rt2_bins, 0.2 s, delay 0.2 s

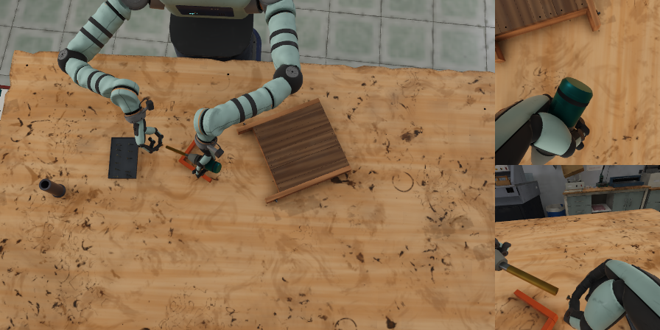R 636 -115 117, 13 70 -70, 90 -38 -22, 0, tips 15 32 90, 16 43 92, 6 37 58. L 732 11 152, 74 -51 -43, 26 -37 89, 0, tips 14 -44 99, 19 -44 104, 4 -34 99. Base. Camera 1035 175 1466, -25 -1 -97, -5 100 1

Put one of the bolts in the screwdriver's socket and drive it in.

0 130 131 130 132 126 128 255 128 128 128 128 128 128 128 128 128 128 128 128 128 128 128 255 128 128 128 128 128 128 128 128 128 128 128 128
